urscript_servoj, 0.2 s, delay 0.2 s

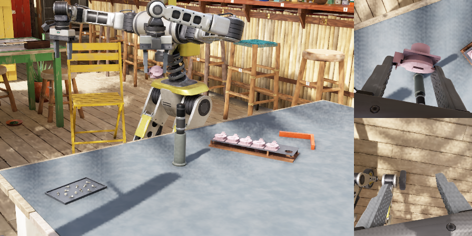R joints 99 61 -86 110 -82 99 34, 410 -267 247, 1 0 -100, 28 -96 0, 64. L joints 110 71 -94 102 -80 103 85, 408 365 282, 0 0 -100, -80 60 0, 55. Torso joints 389. Base. Camera 1472 1592 589, -66 -69 -29, -73 69 2
servoj([1.7206, 1.0617, -1.5078, 1.9218, -1.4368, 1.7197, 0.5911]) # right
rq_move(106) # right
servoj([1.9252, 1.2342, -1.6442, 1.7777, -1.4027, 1.7994, 1.4851]) # left
rq_move(127) # left
set_torso([0.389])
set_base([0.000, 0.000, 0.0000])

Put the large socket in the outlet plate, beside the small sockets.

servoj([1.7146, 1.0053, -1.5063, 1.8868, -1.4395, 1.7164, 0.5807]) # right
servoj([1.9300, 1.2863, -1.6384, 1.7969, -1.4054, 1.8196, 1.4836]) # left
rq_move(150) # left
set_base([0.028, 0.000, -0.0008])
